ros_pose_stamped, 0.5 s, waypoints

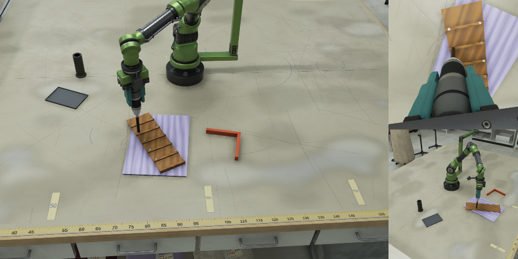R 393 -197 184, 0 0 -100, -42 91 1, 37. Camera 1506 -97 1079, -73 7 -68, 8 100 2
pose: {position: {x: 0.3934, y: -0.1968, z: 0.1840}, orientation: {x: 0.217, y: -0.976, z: -0.003, w: 0.002}}
gripper: {position: 0.0366}

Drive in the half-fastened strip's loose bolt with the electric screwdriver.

pose: {position: {x: 0.3944, y: -0.1970, z: 0.1780}, orientation: {x: 0.217, y: -0.976, z: -0.003, w: 0.002}}
gripper: {position: 0.0000}
